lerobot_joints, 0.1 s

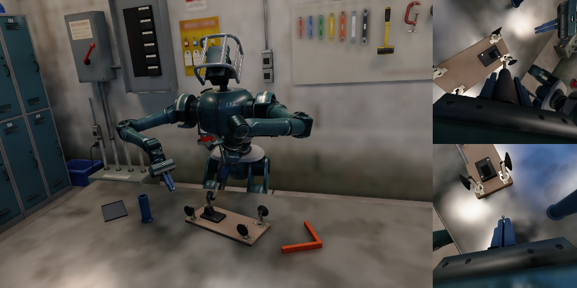R joints 71 59 -83 120 -103 50 0, 442 -124 83, 30 53 -80, 87 -49 0, 2. L joints 90 37 -76 76 -66 95 -15, 506 141 210, -21 -43 -88, -81 -43 40, 35. Torso joints 309. Base. Camera 1493 541 677, -87 -36 -32, -35 93 -10
{"right_j1.pos": 71.1, "right_j2.pos": 59.3, "right_j3.pos": -83.0, "right_j4.pos": 120.2, "right_j5.pos": -103.0, "right_j6.pos": 49.5, "right_j7.pos": 0.2, "right_grip.pos": 2, "left_j1.pos": 89.6, "left_j2.pos": 36.7, "left_j3.pos": -76.3, "left_j4.pos": 76.2, "left_j5.pos": -65.6, "left_j6.pos": 95.5, "left_j7.pos": -15.2, "left_grip.pos": 32, "t1.pos": 309.0, "forward.pos": 0.0, "left.pos": 0.0, "turn_left.pos": 0.0}

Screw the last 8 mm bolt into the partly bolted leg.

{"right_j1.pos": 71.1, "right_j2.pos": 59.3, "right_j3.pos": -83.1, "right_j4.pos": 120.3, "right_j5.pos": -103.0, "right_j6.pos": 49.5, "right_j7.pos": 0.2, "right_grip.pos": 0, "left_j1.pos": 92.2, "left_j2.pos": 34.9, "left_j3.pos": -75.4, "left_j4.pos": 73.2, "left_j5.pos": -63.9, "left_j6.pos": 98.1, "left_j7.pos": -12.6, "left_grip.pos": 0, "t1.pos": 309.1, "forward.pos": 0.0, "left.pos": 0.0, "turn_left.pos": 0.0}
